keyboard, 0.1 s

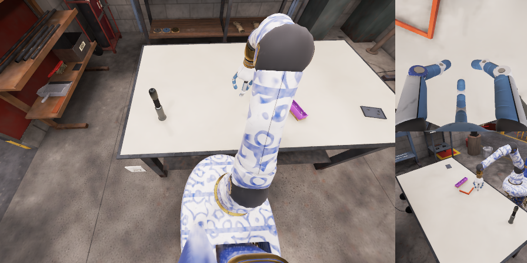R 226 550 549, 2 100 1, -94 3 -35, 46, tips 0 -31 147, 27 16 146, -27 16 147. Base. Camera 700, 0 88 48, 100 0 0

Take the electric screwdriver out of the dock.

> a20 r6 s3
